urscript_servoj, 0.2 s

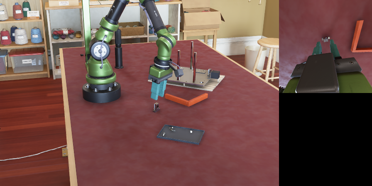R joints 3 24 -52 124 -140 -62 -3, 196 -221 73, -11 13 -99, 77 64 0, 31. Camera -162 -1522 617, 20 91 -37, 98 -22 -1
servoj([0.0574, 0.4188, -0.9123, 2.1628, -2.4420, -1.0907, -0.0551])
rq_move(171)

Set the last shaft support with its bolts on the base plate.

servoj([0.0626, 0.4295, -0.9071, 2.1579, -2.4367, -1.0989, -0.0528])
